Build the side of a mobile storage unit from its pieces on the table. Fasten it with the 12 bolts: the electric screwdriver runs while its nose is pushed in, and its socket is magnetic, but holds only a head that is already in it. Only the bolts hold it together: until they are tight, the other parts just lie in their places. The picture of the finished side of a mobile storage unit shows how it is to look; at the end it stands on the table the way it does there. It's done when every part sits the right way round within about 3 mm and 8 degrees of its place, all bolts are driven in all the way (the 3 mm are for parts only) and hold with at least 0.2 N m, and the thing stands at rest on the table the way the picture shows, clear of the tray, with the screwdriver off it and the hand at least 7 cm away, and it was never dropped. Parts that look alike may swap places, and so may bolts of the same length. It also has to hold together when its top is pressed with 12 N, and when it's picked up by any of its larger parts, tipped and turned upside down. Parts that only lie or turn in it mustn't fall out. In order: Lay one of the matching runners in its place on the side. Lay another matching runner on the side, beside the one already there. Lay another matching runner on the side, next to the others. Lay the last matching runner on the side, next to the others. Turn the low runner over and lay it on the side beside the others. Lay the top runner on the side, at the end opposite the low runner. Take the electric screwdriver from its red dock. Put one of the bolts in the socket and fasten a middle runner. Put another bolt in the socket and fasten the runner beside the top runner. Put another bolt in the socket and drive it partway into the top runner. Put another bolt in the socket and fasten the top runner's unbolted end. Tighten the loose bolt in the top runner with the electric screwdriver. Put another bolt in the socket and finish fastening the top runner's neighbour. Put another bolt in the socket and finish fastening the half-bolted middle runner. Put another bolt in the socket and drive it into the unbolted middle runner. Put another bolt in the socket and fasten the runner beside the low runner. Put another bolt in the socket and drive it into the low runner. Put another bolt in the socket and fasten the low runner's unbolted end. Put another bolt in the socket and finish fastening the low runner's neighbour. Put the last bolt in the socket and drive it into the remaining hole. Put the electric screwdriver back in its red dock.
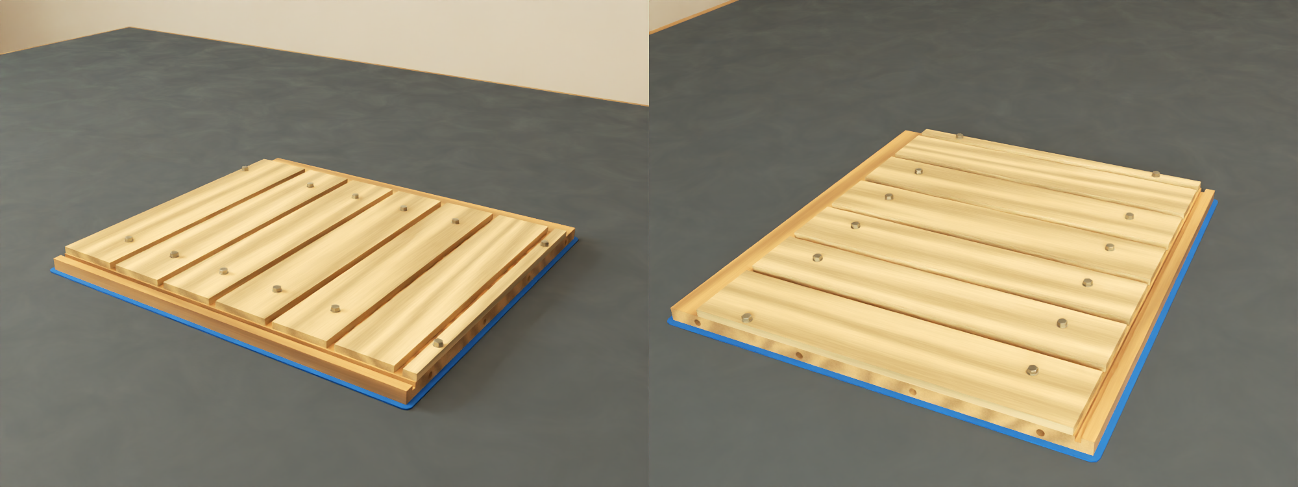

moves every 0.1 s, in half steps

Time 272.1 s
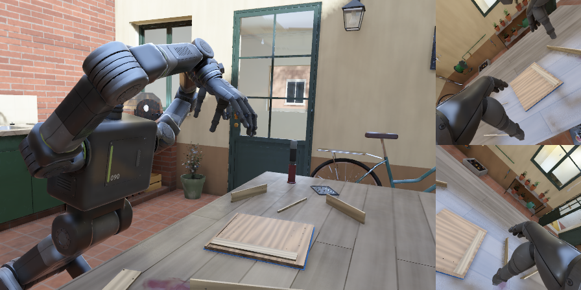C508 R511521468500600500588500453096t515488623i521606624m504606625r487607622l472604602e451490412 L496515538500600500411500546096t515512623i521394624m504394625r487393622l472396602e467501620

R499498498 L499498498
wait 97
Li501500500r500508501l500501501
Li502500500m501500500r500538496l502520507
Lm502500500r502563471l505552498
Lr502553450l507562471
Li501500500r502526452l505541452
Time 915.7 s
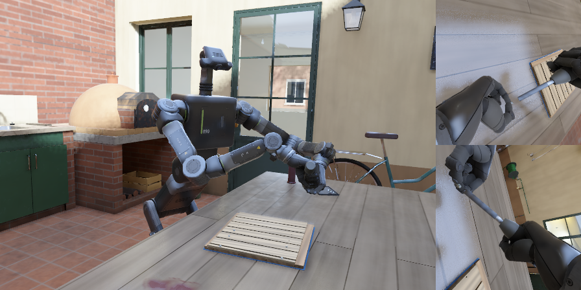C508 R589579532519586453598484511000t535563602i520536570m505535570r491530566l479529565e484569555 L592589574412538471452430554000t518461606i519449608m507455563r489457556l478458551e604558679

L497498499
Rm500508488 Lt502487492
L498496501
R498494501
hold
hold
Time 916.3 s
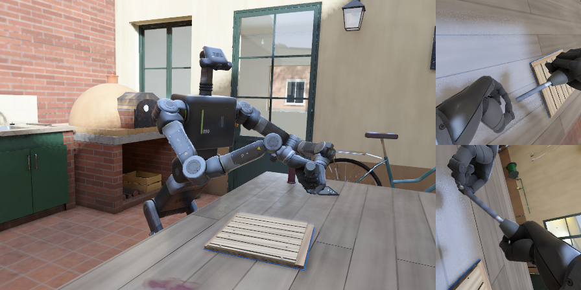C508 R589580533519586453598484511000t535563602i520536570m506535570r491530566l479529565e484569556 L592589574412538471452430553000t518461606i519449608m507455563r489457556l478458551e604558679

hold
hold
hold
Rr499512485 L496498500
hold
hold
L498496501
Ri501509485 Li503511493
Rm499508488l499512483
hold
hold
hold
Rm500508488
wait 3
Rl498512483 Li502511493
hold
hold
Ri502509485 Lt502487491i502511493
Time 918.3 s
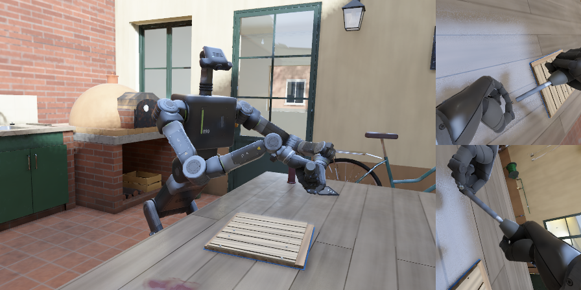C508 R589580533519586453598484511000t535563602i520536570m505535570r491531566l479529565e484569556 L592589574412538471452430553000t518461606i520449608m507455563r489457556l478458551e604558679

hold
hold
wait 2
Rm501508488
R496496502
R497498508
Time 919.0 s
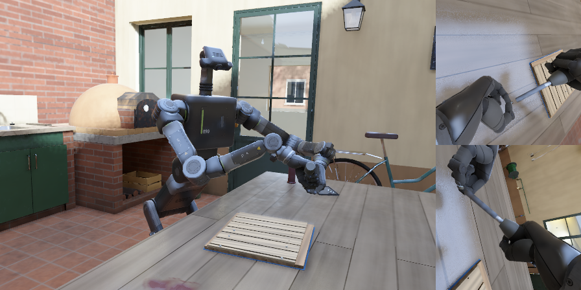C508 R589580533519586453598484511000t536563602i520536570m506535570r491530566l479529565e484569556 L592589574412538471452430553000t518461606i519449608m507455563r489457556l478458551e604558679

R500502513m500508488
hold
R498498505
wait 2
Ri501510486
R498494501
R499492503
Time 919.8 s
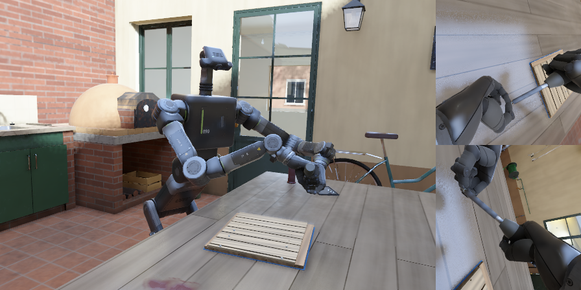C508 R589581535519586453598484511000t536563602i520536570m506535570r491531566l479529565e484570557 L592589574412538471452430553000t518461606i519449608m507455563r489457556l478458551e604558679

R501492502
hold
Rr498512484
Rm499508488 Li502510493
hold
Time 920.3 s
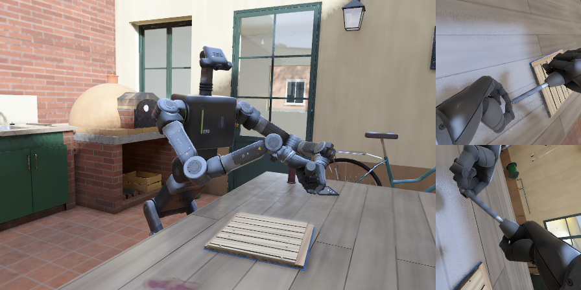C508 R590580535519586453598484511000t536563602i520536570m505535570r491530566l479529565e484569557 L592589574412538471452430553000t518461606i519449608m507455563r489457556l478458551e604558679

hold
R496496502
R495496503m500508488
hold
hold
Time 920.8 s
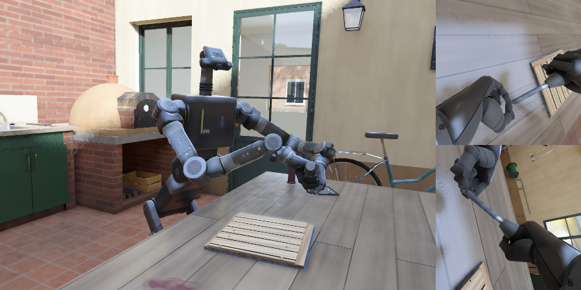C508 R589580535519586453598484511000t535563602i520536570m505535570r491530566l479529565e484570557 L592589574412538471452430553000t518461606i520449608m507455563r489457556l478458551e604558679

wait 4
R498500505r499512485
R498504510 Li502510494
R499506512
R501504511m501508488l499512483
R501504511
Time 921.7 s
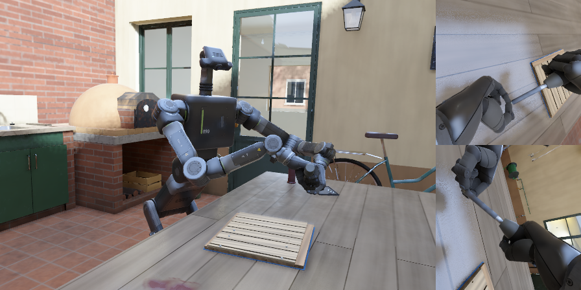C508 R589582536519586453598484511000t535563602i520536570m505535570r491530566l479529565e484570557 L592589575412539471452430553000t518461606i519449608m507455563r489457556l478458551e604558679

hold
R498502510
R498502510
R498502510
Rm500508488
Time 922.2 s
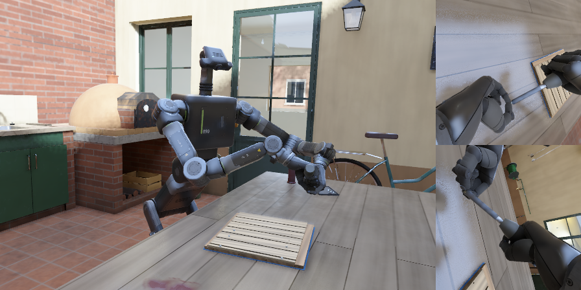C508 R590582537519586454598484511000t535563602i520536570m506535570r491530566l479529565e484571558 L592590575412539471452430553000t518461606i519449608m507455563r489457556l478458551e604558679

R498502510
R499502512
R499502512 Lt503487491
R499502512
R499504512
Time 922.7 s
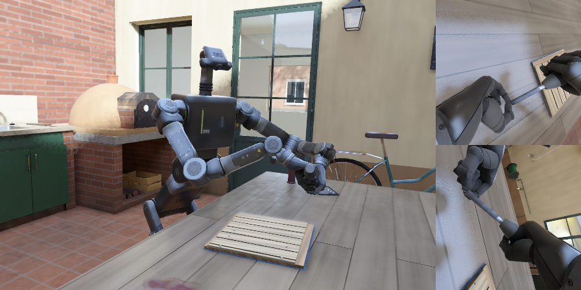C508 R590583537519586454598484511000t535563602i520536570m506535570r491531566l479529565e484571558 L592590575412539471452430553000t517461605i519449609m507455563r489457556l478458551e604558679

R499504512l498512484
Lt501490495i503513490
R497500508
R496494502
R496490495
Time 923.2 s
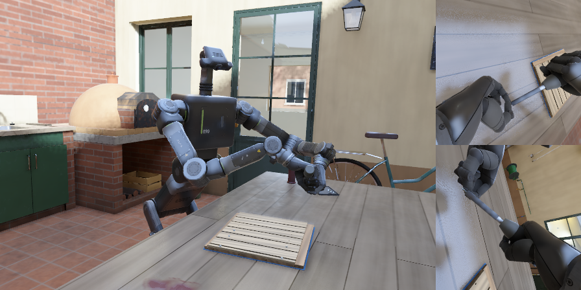C508 R590583537519587454598484511000t535563602i520536570m506535570r491531566l479529565e484571558 L592590575412539471452430553000t517459605i519450608m507455563r489457556l478458551e604558679

R497488495r499512484 Li502511492
R496488497
hold
Rl499511483
hold
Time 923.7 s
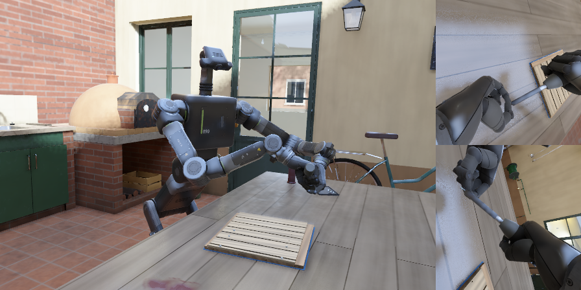C508 R589581536519586453598484511000t535563602i520536570m506535570r491531566l479529565e484570557 L592589574412538471452430553000t517459605i520450607m507455563r489457556l478458551e604558679

Ri502509485
hold
R498496501
hold
hold
Rm499508488
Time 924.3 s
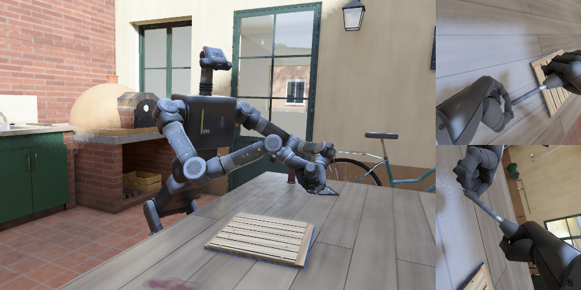C508 R589581536519586453598484511000t536563603i520536570m505535570r491531566l479529565e484570557 L592589574412538471452430553000t517459605i520450607m507455563r489457556l478458551e604558679

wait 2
L496498500i502510493
Lt501493496i501507494m500500501r500500501l501501501
R499494498m500508488 Lt501500499i500498498m500501505r500500504l501503503
R497492495 Lt501507501i499491500r501502509l501502507
R496488491 Lt500508502i498490501m499501509l500501504
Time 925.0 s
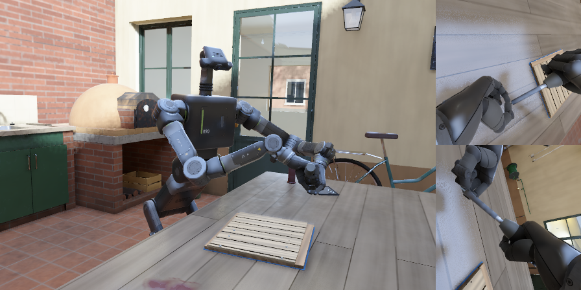C508 R589581535519586453598485511000t536563603i520536570m505535570r491530566l479529565e484570557 L592589574412538471452430553000t518462604i519445607m507456568r490459562l479461556e604558679

R493486486 Lm499500507l500500502
R493482481 L499500503m500500502r500500502l500500502
R487480464494502501500 L509506518496506497500t500503500i500497500m500500502
R481476447486502503500i501510486 L523514538492514493500t500502500i500498500
R469476433475504508500 L540516554483528484500r500501501l500500501
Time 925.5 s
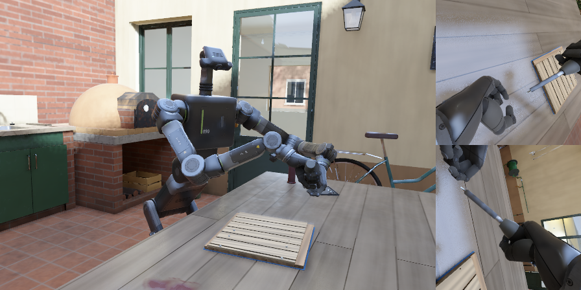C508 R587577526517583447598487511000t535563602i520536570m505535570r491531566l479529565e483567553 L595591579412541476454434560006t517468606i518438608m506457574r490459566l478460558e604558681

R463476429465504510500 L549512559475542476500l500501501
R457478421461504510500m501508488 L556510564472550474500
R457480416461504510500 L556508564471552472500
R455480413459506511500l498511482 L557506568471552472500
R454478415459506511500r499512485 L557504568471552472500
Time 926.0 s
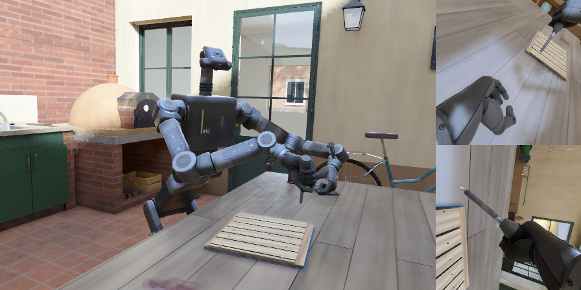C508 R576571503507559420600501509000t535563602i520536570m506535570r491530566l479529564e475564546 L611595597419558502475463589006t517468606i518438608m506457574r490460567l478461559e604556685

R454476418459504511500 L557502568471552472500
R453474416459504511500 L558502570469554473500
R452478414459506511500l499512483 L557506568471554472500
R452482414461506510500m500508488e465486479 L554508565471552472500
R455486422461506510500 L552508566471552472500
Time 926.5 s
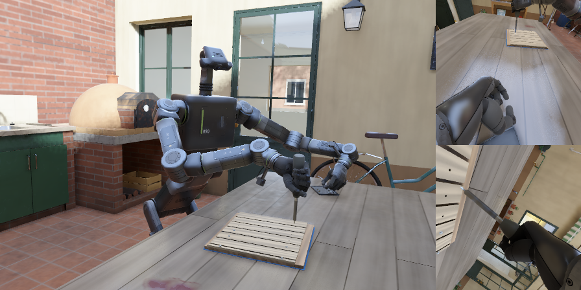C508 R563565480498525403599513501000t535563602i520536570m506535570r491531566l479529564e466561540 L627598615440579517515490598006t517468606i518438608m506457574r490460567l478461559e606554684

R462488432462504509500 L550508571471552472500
R474504455475502508500 L551508573471554472500
R484518477490502503500m499508489 L554508570471552472500
R494518492 L556508569471552472500
L552510566471550472500
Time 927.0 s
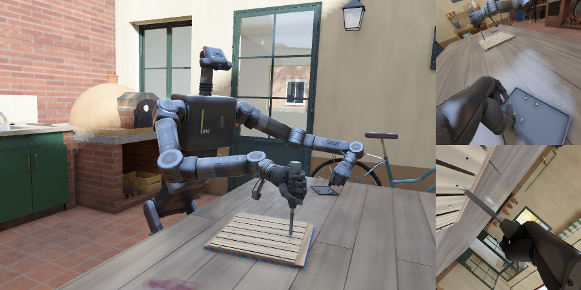C508 R559567471495509401598517497000t535563602i520536570m505535570r491531566l479529564e463561539 L643601634470594514557506582006t517468606i518438608m506457574r490460567l478461559e608549682

L533506546481536480500
L512500521493516490500
hold
Rm500508488
hold
hold
Rl498511483
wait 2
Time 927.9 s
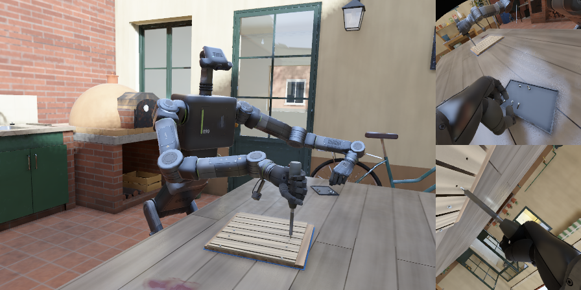C508 R559567471495509401598517497000t535563602i520536570m505535570r491531566l479529564e463562539 L646602638477597511567507574006t517468606i518438608m506457574r490460567l478461559e609547681

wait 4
Rl499512483
Rr498512485
hold
Ri502509485m501508488
R496500500
R493504499
R492508497m500508488
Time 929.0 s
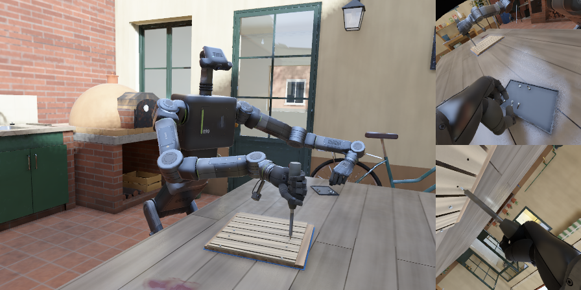C508 R559568471495509401598517497000t536563603i520536570m506535570r491531566l479529564e462562539 L646602638477597511567507574006t517468606i518438608m506457574r490460567l478461559e609547681

R494506501
R496506502
R498496501
hold
Ri501510485
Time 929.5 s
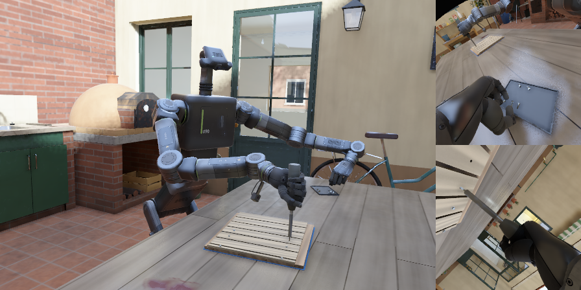C508 R558569471495510401598517497000t536563603i520536570m506535570r491531566l479529564e462562540 L646602638477597511567507574006t517468606i518438608m506457574r490460567l478461559e609547681

hold
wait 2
R496496500r499512485
R496498500
R496500500l498511483
R493500499
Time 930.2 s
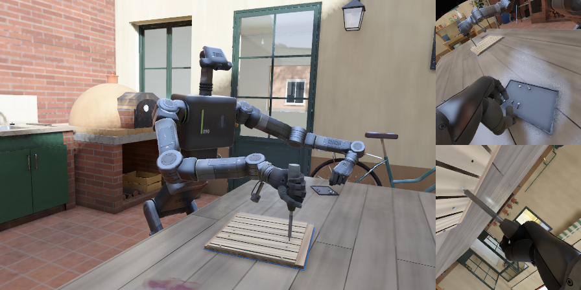C508 R558569471495510401598517497000t535563602i520536570m506535570r491531566l479529564e462562540 L646602638477597511567507574006t517468606i518438608m506457574r490460567l478461559e609547681

R493500499m499508488
R496500497
R501500497
R503500501m500508488
R500500504l499512483
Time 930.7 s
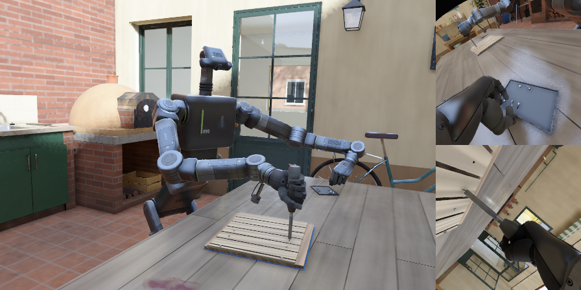C508 R558570470495510401598517497000t535563603i520536570m505535570r491531566l479529564e462563540 L646602638477597511567507574006t517468606i518438608m506457574r490460567l478461559e609547681

R495502504i501510486
R492502502
R495502498
R497502495
R499502498
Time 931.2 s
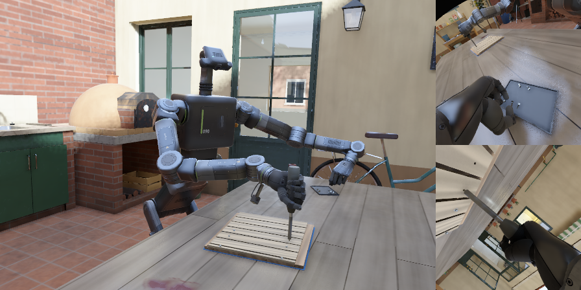C508 R558571470495510401599517497000t535563603i520536570m505535570r491531566l479529564e462563540 L646602638477597511567507574006t517468606i518438608m506457574r490460567l478461559e609547681

hold
hold
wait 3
Ri502509486e510528524
R498502501
R496504502
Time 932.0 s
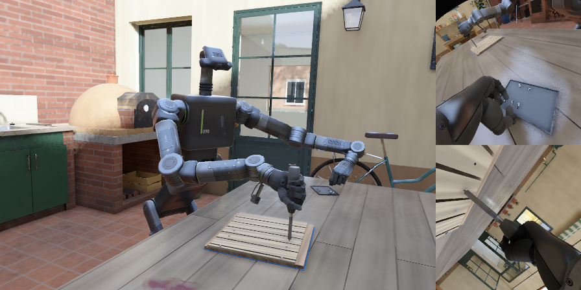C508 R558571470496511401598517497000t535563603i520536570m505535570r491531566l479529564e463566543 L646602638477597511567507574006t517468606i518438608m506457574r490460567l478461559e609547681

R498504501
R498506501
R497506499m501508488
R497506499
R498508501l498512483
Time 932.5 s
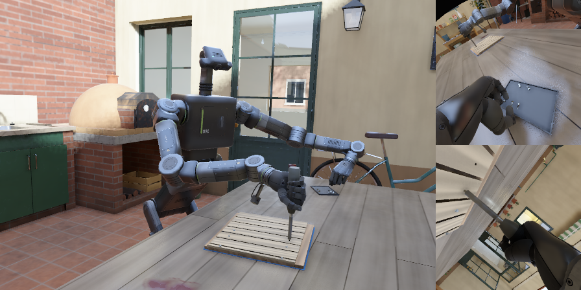C508 R558571470495511401598517497000t535563603i520536570m506535570r491531566l479529564e464566543 L646602638477597511567507574006t517468606i518438608m506457574r490460567l478461559e609547681

hold
hold
hold
R496508502m500508488
hold
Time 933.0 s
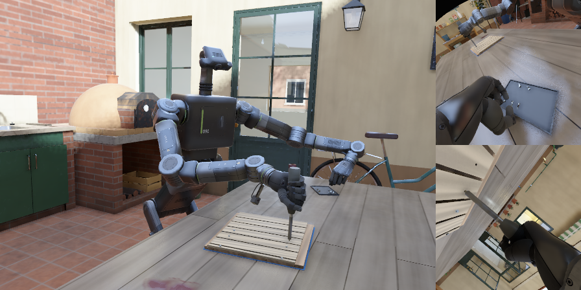C508 R558571470496511401598517497000t535563603i520536570m506535570r491531566l479529564e464566543 L646602638477597511567507574006t517468606i518438608m506457574r490460567l478461559e609547681

Rr499512484
hold
hold
R498508501
hold
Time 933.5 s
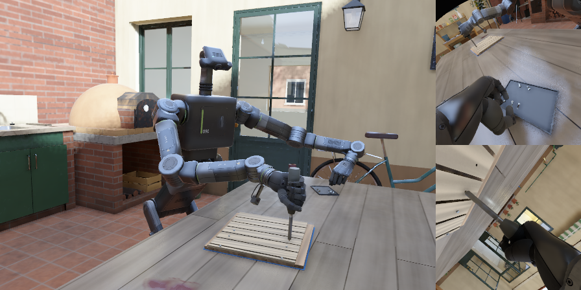C508 R558572470496511401598517497000t535563603i520536570m506535570r491530566l479529564e464566543 L646602638477597511567507574006t517468606i518438608m506457574r490460567l478461559e609547681

hold
R496508502
hold
Rm499508487
Rl499512483
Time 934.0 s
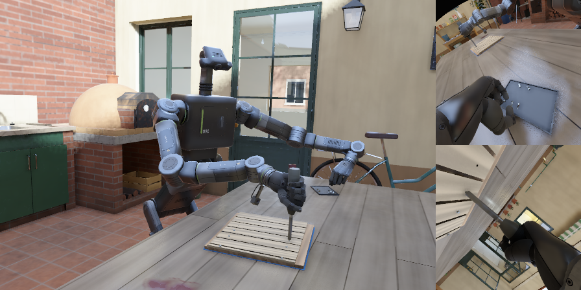C508 R558572470496511401598517498000t535563603i520536570m505535570r491530566l479529564e464566543 L646602638477597511567507574006t517468606i518438608m506457574r490460567l478461559e609547681

hold
Ri501510486
R498508501
Rm500508488r499512485
R496508502
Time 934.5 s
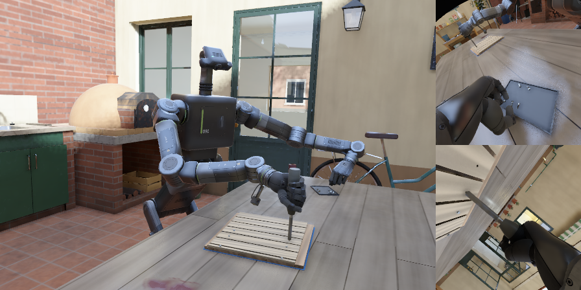C508 R558572470496511401598517498000t535563603i520536570m505535570r491531566l479529564e464566543 L646602638477597511567507574006t517468606i518438608m506457574r490460567l478461559e609547681

hold
hold
hold
hold
R498508501m501508488
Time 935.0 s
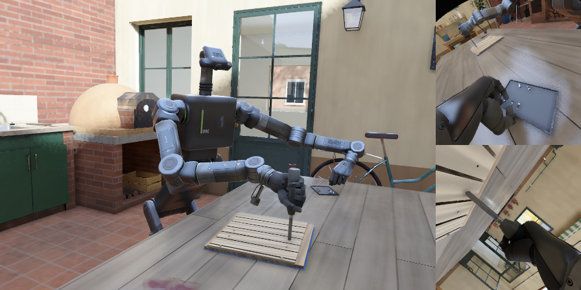C508 R558572470496511401598517498000t535563603i520536570m505535570r491531566l479529564e464566543 L646602638477597511567507574006t517468606i518438608m506457574r490460567l478461559e609547681

hold
hold
R496508502
hold
Rm500508488
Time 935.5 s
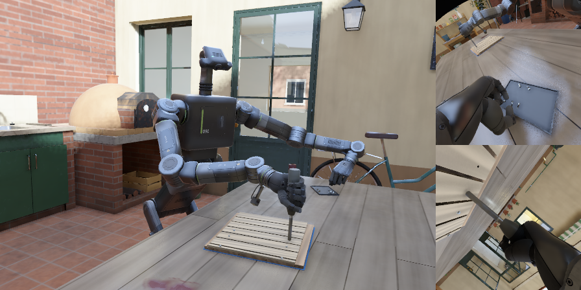C508 R558572470496511401598517498000t535563603i520536570m506535570r491531566l479529564e464567543 L646602638477597511567507574006t517468606i518438608m506457574r490460567l478461559e609547681

hold
Rl498512484
hold
hold
R498508501
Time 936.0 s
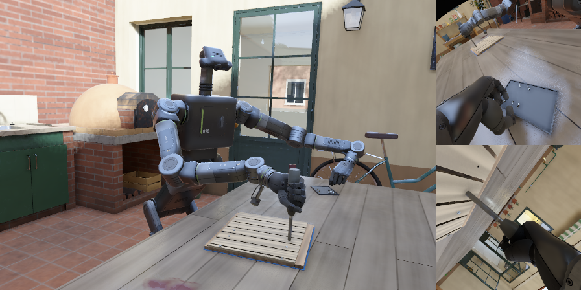C508 R558572470496511401598517498000t535563603i520536570m506535570r491531566l479529564e464567543 L646602638477597511567507574006t517468606i518438608m506457574r490460567l478461559e609547681

hold
R496508502
hold
hold
hold
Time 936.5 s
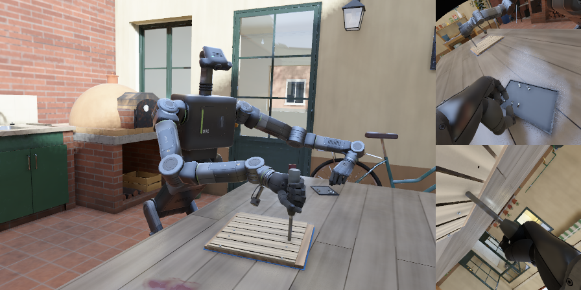C508 R558573470496511401598517498000t535563603i520537570m506535570r491531566l479529565e464567543 L646602638477597511567507574006t517468606i518438608m506457574r490460567l478461559e609547681

Ri502509485l499511483
hold
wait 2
Rl499511482
R497500504
R498492505
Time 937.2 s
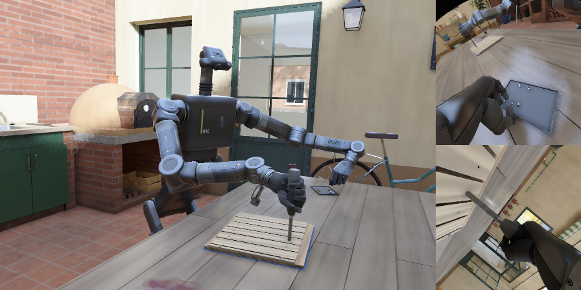C508 R558573470496511401599517498000t535563603i520537570m505535570r491530565l479530564e464567543 L646602638477597511567507574006t517468606i518438608m506457574r490460567l478461559e609547681

R498476505
R497462504
R497458504
R497478504r499513486
hold
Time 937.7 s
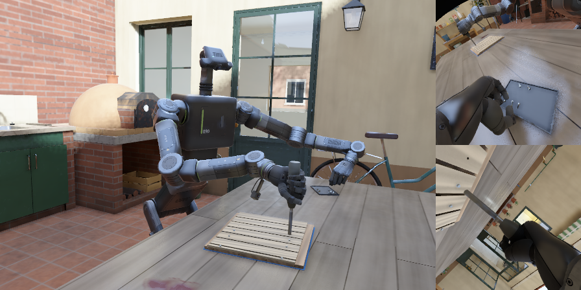C508 R558567471495510401598517497000t535563602i520537570m506535570r491530565l479529564e463565542 L646602638477597511567507574006t517468606i518438608m506457574r490460567l478461559e609547681

hold
Rr498513487
hold
R496496502
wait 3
Rm499508487
hold
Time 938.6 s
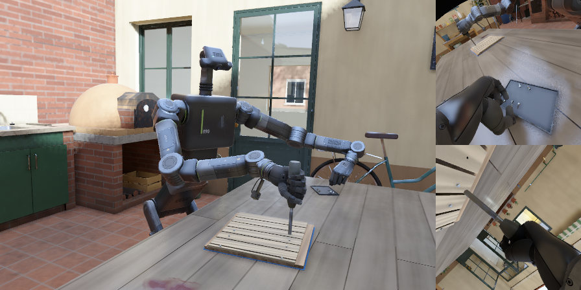C508 R558567471495510401598517497000t535563602i520537570m506535570r491530565l479529564e463565542 L646602638477597511567507574006t517468606i518438608m506457574r490460567l478461559e609547681

hold
Ri501509485
hold
Rl499511482
Rm500507487
hold
hold
hold
Rm501508487
Rr499513488
hold
Rl498511481
hold
hold
hold
Rl499512483
hold
hold
Ri502509484m500507487
hold
hold
Rr498512487
hold
hold
hold
Rl499512484
hold
Rm499508487
hold
hold
hold
Ri501509484
Rm500508487
hold
hold
Rl499512484
Rm501508487
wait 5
Rr499513487l499512485
hold
hold
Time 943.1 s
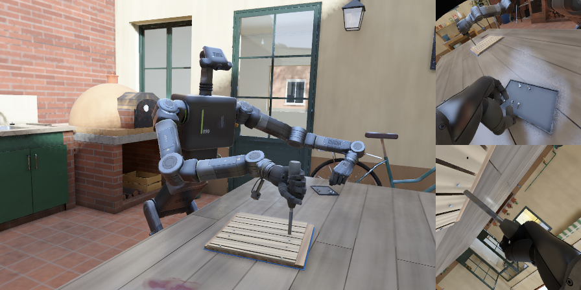C508 R558567471495510401598517497000t535563603i520537570m506535570r491531566l479529564e463565542 L646602638477597511567507574006t517468606i518438608m506457574r490460567l478461559e609547681

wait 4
Rm500507487
hold
Ri502509485
hold
Rl498512484
hold
Le503492501
Le506482504
Le509478505
Le508478503
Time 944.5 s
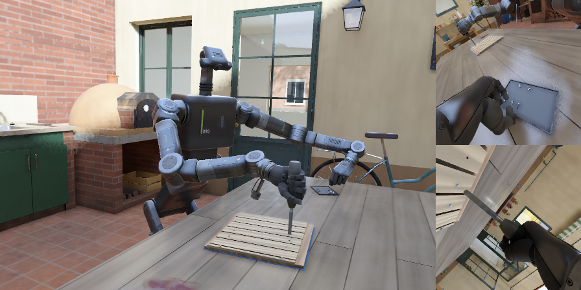C508 R558567471495509401598517497000t535563603i520537570m506535570r491531566l479529564e463565542 L646602638477597512567507574006t517468606i518438608m506457574r490460567l478461559e610545682

Le507478501
Le507478501
Rl499512484 Le506478499
Ri501509484 Le506480499
Le507480497
